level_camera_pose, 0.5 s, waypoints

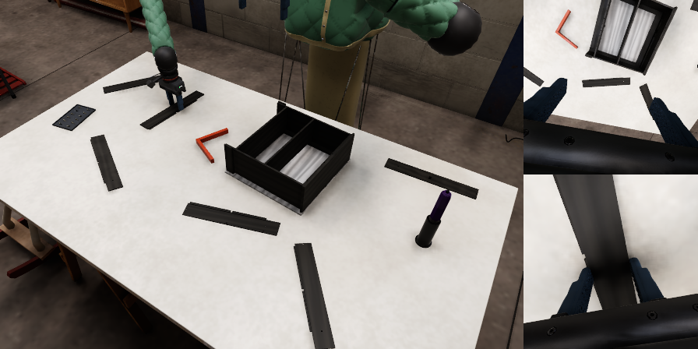R -358 984 1372, 4 100 -4, -76 6 65, 49. L 1 418 985, 0 100 0, 84 0 -54, 110. Base. Camera 1758, 0 71 70, 100 0 0
R410746593504600496424506565049 L500605496500600500584500446110 B500500500

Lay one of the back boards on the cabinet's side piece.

R422726578503600495414505550040
